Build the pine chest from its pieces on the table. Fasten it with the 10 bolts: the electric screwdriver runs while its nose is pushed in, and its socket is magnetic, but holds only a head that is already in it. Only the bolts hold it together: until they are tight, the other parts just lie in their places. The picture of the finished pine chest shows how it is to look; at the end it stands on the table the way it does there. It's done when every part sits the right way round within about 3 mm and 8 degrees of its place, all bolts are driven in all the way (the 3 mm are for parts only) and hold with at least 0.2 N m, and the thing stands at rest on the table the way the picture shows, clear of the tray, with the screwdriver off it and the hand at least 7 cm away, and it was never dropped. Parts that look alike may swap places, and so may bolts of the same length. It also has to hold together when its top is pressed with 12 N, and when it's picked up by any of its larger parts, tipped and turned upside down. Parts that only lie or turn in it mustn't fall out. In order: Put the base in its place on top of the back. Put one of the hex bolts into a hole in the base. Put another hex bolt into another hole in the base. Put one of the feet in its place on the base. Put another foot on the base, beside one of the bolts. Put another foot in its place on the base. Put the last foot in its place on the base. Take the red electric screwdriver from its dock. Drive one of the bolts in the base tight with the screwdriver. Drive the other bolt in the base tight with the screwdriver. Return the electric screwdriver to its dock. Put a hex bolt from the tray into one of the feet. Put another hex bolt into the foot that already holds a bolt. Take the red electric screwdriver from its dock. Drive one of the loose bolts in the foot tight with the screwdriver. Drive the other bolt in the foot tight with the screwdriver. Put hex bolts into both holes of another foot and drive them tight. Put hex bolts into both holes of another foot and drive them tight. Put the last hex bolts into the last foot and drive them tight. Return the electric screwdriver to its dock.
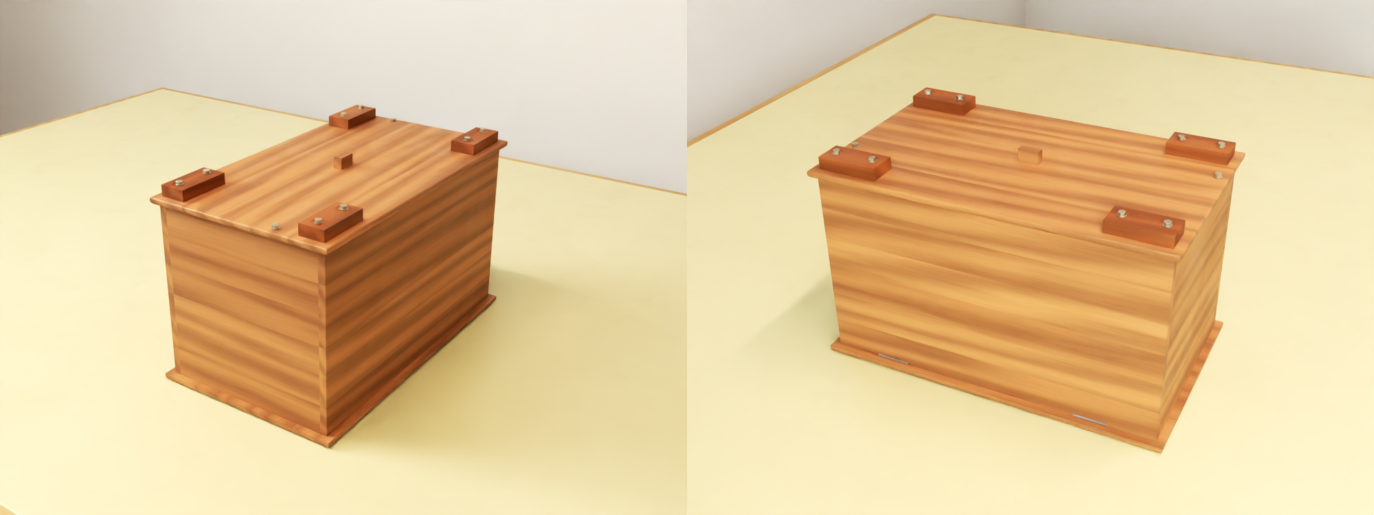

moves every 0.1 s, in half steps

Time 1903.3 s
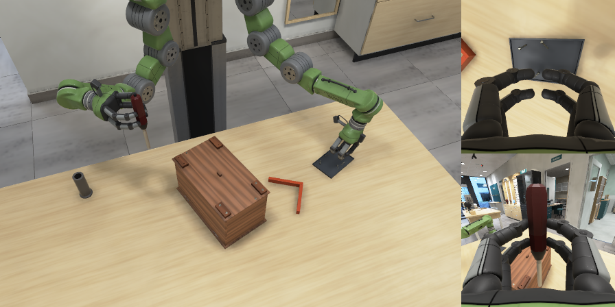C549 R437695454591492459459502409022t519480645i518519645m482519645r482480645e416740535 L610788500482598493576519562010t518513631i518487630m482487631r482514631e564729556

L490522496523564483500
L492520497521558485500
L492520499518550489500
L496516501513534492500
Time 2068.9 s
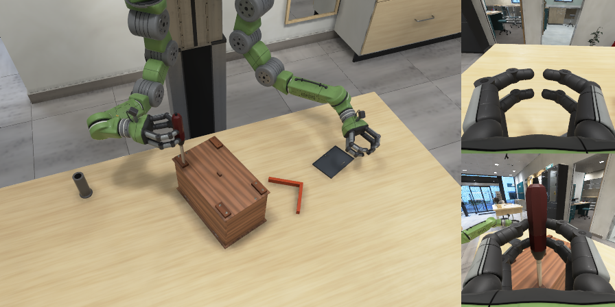C549 R462717458599492485485501401019t518482645i518517645m482517645r482482645e424746537 L627766483535525410407501464012t518514631i518486630m482486631r482514630e542753582

hold
hold
hold
hold
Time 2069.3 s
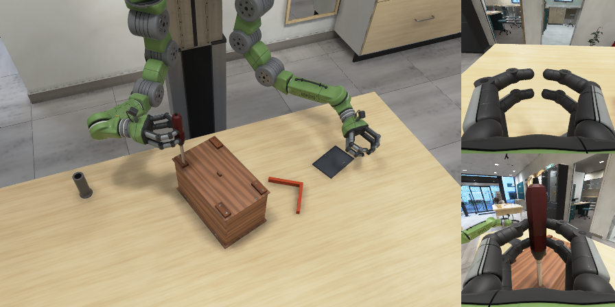C549 R462717458599492485485501401019t518482645i518517645m482517645r482482645e424746537 L627766483535525410407501464012t518514631i518486630m482486631r482514630e542753582

hold
hold
hold
hold
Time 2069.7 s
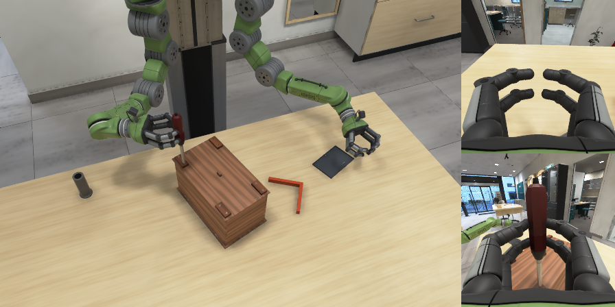C549 R462717458599492485485501401019t518482645i518517645m482517645r482482645e424746537 L627766483535525410407501464012t518514631i518486630m482486631r482514630e542753582

R500502502
R500504502
hold
R498504502
